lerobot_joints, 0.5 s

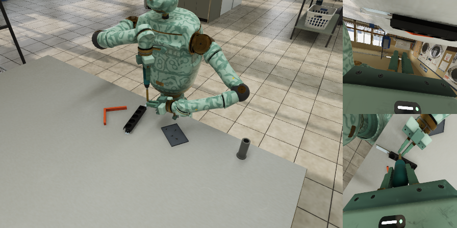R joints 104 -4 -73 93 147 -137 5, 385 83 276, -2 -1 -100, 57 82 -2, 32. L joints 40 61 -61 119 144 -38 -78, 384 92 108, 6 -97 -24, 100 6 0, 11. Torso joints 256. Base. Camera 1184 724 866, -66 -41 -63, -54 84 3
{"right_j1.pos": 104.5, "right_j2.pos": -4.0, "right_j3.pos": -72.8, "right_j4.pos": 92.8, "right_j5.pos": 147.2, "right_j6.pos": -136.6, "right_j7.pos": 4.6, "right_grip.pos": 29, "left_j1.pos": 39.9, "left_j2.pos": 61.5, "left_j3.pos": -61.0, "left_j4.pos": 118.6, "left_j5.pos": 144.4, "left_j6.pos": -38.0, "left_j7.pos": -78.4, "left_grip.pos": 10, "t1.pos": 255.7, "forward.pos": 0.0, "left.pos": 0.0, "turn_left.pos": 0.0}

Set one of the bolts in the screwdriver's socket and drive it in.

{"right_j1.pos": 103.4, "right_j2.pos": -0.6, "right_j3.pos": -73.0, "right_j4.pos": 98.0, "right_j5.pos": 146.6, "right_j6.pos": -135.5, "right_j7.pos": 5.4, "right_grip.pos": 20, "left_j1.pos": 51.1, "left_j2.pos": 57.8, "left_j3.pos": -71.7, "left_j4.pos": 116.9, "left_j5.pos": 127.8, "left_j6.pos": -34.5, "left_j7.pos": -62.6, "left_grip.pos": 10, "t1.pos": 255.8, "forward.pos": 0.0, "left.pos": 0.0, "turn_left.pos": 0.0}
